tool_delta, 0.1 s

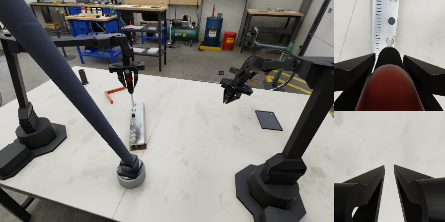R 290 458 687, -31 94 15, -95 -31 -1, 11. L -168 383 699, 2 100 -1, -99 2 -15, 35. Camera 571, 0 60 80, 100 -1 0

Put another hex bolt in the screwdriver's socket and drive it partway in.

R494459490506501483499 L500500500500500500489
